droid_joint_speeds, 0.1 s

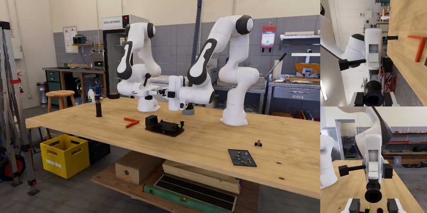R joints 10 9 8 144 106 80 -154, 459 -33 1010, 0 100 0, 100 0 -1, 40. L joints 7 10 14 142 108 78 -65, 459 13 1011, 0 -100 0, 0 0 -100, 27. Camera 1516 540 1229, -86 -45 -25, -47 88 0

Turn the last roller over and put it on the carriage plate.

[0.07, 0.02, 0.06, -0.03, 0.11, -0.07, -0.01, 0.50, 0.00, 0.00, 0.00, 0.00, 0.00, 0.00, 0.00, 0.99]
